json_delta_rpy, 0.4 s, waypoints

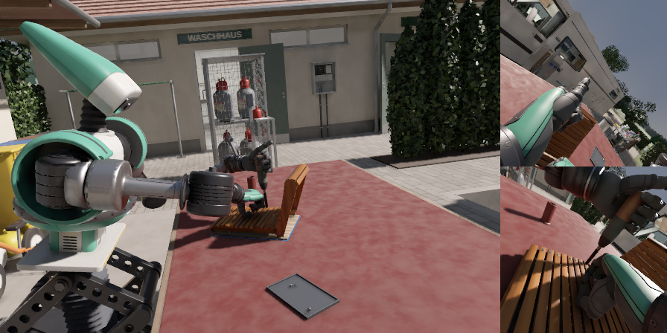R 489 214 38, 18 27 -95, 73 61 31, 0, tips 18 36 106, 18 58 108, 6 44 74, -10 40 66, -21 39 59. L 541 203 228, -2 -100 1, -99 2 -17, 0, tips 65 -95 79, 22 -33 67, 5 -38 74, -11 -35 73, -28 -42 74. Base. Camera 361 -936 481, 11 97 -22, 99 -14 -9

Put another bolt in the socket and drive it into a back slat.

{"right": {"position": {"x": 0.7, "y": -0.2, "z": -5.0}, "rotation": {"roll": 0.2, "pitch": -0.3, "yaw": 0.0}, "grip": 0.02, "thumb": {"thumb_x": -1.1, "thumb_y": -2.4, "thumb_z": 1.4}, "index": {"index_x": -0.3, "index_y": 0.1, "index_z": -0.1}, "middle": {"middle_x": -0.4, "middle_y": 0.2, "middle_z": -0.1}, "ring": {"ring_x": -0.1, "ring_y": 0.5, "ring_z": -0.5}, "little": {"little_x": 0.2, "little_y": 0.0, "little_z": 0.1}}, "left": {"position": {"x": 0.8, "y": -0.1, "z": -0.7}, "rotation": {"roll": -0.2, "pitch": 0.3, "yaw": 0.0}, "thumb": {"thumb_x": -0.2, "thumb_y": -0.5, "thumb_z": -0.2}, "index": {"index_x": -0.8, "index_y": -2.6, "index_z": -3.9}, "middle": {"middle_x": 0.0, "middle_y": -0.9, "middle_z": -4.2}, "ring": {"ring_x": -0.4, "ring_y": -1.2, "ring_z": -4.1}, "little": {"little_x": 0.1, "little_y": 0.4, "little_z": -1.8}}}
